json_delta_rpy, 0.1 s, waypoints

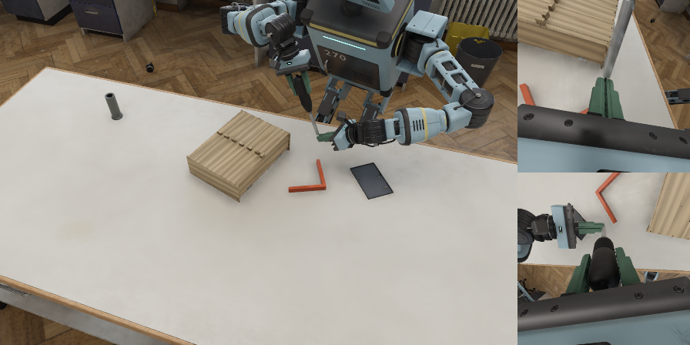R 508 13 302, 0 42 -91, 26 -87 -41, 36. L 508 103 136, 0 -83 -56, -100 0 1, 1. Base. Camera 1453 501 1107, -54 -38 -75, -56 83 -2

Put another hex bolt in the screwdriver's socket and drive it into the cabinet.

{"right": {"position": {"x": 0.3, "y": -0.3, "z": 0.2}, "rotation": {"roll": -0.5, "pitch": 4.8, "yaw": -10.2}, "grip": 0.00}, "left": {"position": {"x": -0.8, "y": -0.2, "z": -0.4}, "rotation": {"roll": 0.3, "pitch": 0.0, "yaw": 0.1}, "grip": 0.00}, "base": {"forward": -0.5, "left": -0.1, "turn_left": 0.0}}
